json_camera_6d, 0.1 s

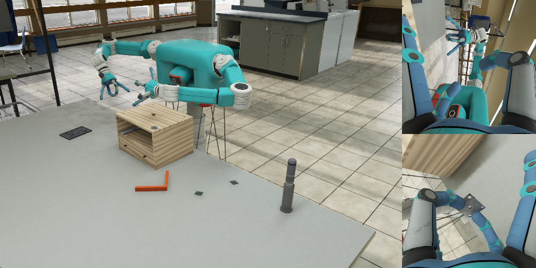R -467 -212 1891, 44 89 -5, -56 32 77, 17, tips 0 -16 111, 86 0 116, 0 15 111, -86 0 116. L -276 -217 1597, -72 -21 67, -58 -34 -74, 38, tips 0 26 111, 90 0 114, 0 -26 111, -96 0 109. Base. Camera 1588, 0 -90 -43
{"right": {"position": [-0.467, -0.212, 1.891], "rotation": [-0.703, 0.310, -0.640, -0.556, 0.322, 0.767], "gripper": 0.017, "thumb": [0.000, -0.016, 0.111], "index": [0.086, 0.000, 0.116], "middle": [0.000, 0.015, 0.111], "ring": [-0.086, 0.000, 0.116]}, "left": {"position": [-0.276, -0.217, 1.597], "rotation": [-0.382, 0.916, -0.121, -0.585, -0.341, -0.736], "gripper": 0.038, "thumb": [0.000, 0.026, 0.111], "index": [0.090, 0.000, 0.114], "middle": [0.000, -0.026, 0.111], "ring": [-0.096, 0.000, 0.109]}, "base": [0.000, 0.000, 0.000]}

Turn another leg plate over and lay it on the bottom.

{"right": {"position": [-0.455, -0.217, 1.865], "rotation": [-0.659, 0.280, -0.698, -0.569, 0.421, 0.706], "gripper": 0.002, "thumb": [0.000, -0.013, 0.110], "index": [0.087, 0.000, 0.115], "middle": [0.000, 0.010, 0.109], "ring": [-0.085, 0.000, 0.117]}, "left": {"position": [-0.287, -0.218, 1.609], "rotation": [-0.478, 0.866, -0.144, -0.508, -0.407, -0.759], "gripper": 0.039, "thumb": [0.000, 0.026, 0.111], "index": [0.094, 0.000, 0.110], "middle": [0.000, -0.026, 0.112], "ring": [-0.096, 0.000, 0.108]}, "base": [0.000, 0.000, 0.000]}
